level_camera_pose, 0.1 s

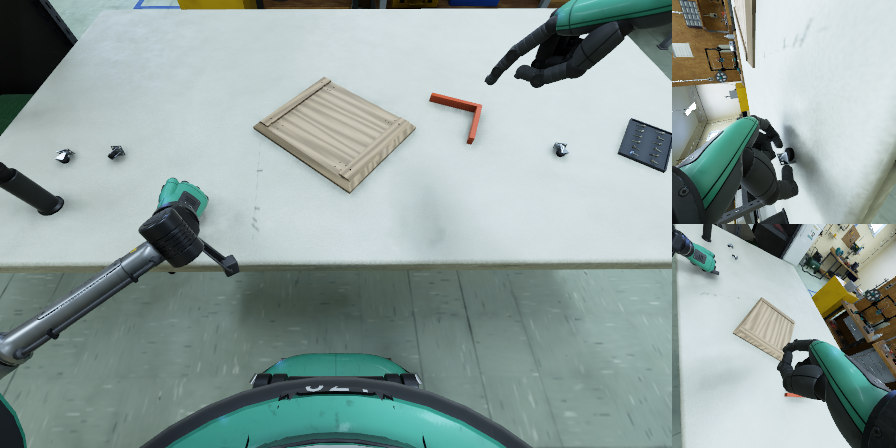R 269 240 336, 0 100 0, -70 0 71, 0, tips 32 78 94, 28 110 122, 5 41 64, -10 38 58, -22 37 55. L -325 491 303, -74 65 16, -28 -9 -96, 16, tips 17 -25 106, 17 -69 107, 6 -44 74, -10 -40 66, -21 -39 59. Base. Head 0 52. Camera 502, 0 87 50, 100 0 0
R567560334500600500430500571000t500500500i500500500m500500500r500500500l500500500 L419623326426565516472491404016t500500500i500500500m500500500r500500500l500500500 B500500500 E500500

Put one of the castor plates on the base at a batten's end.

Rm500499501 L418623326426565516472491404016t500500499i500500499
